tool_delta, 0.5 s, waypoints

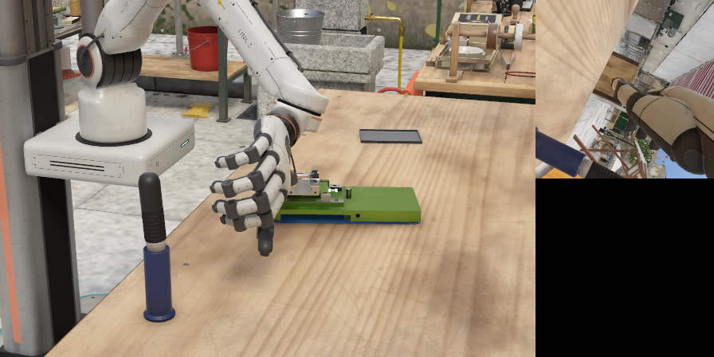R -98 488 1225, -85 26 -45, 47 1 -88, 0, tips 92 136 114, 33 114 149, 7 119 157, -19 111 150, -45 98 129. Base. Camera 1415, 0 34 94, 100 0 0

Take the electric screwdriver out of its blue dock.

R501502530500500500500t500500500i500500500m500500500r500500500l500500500 B500500500
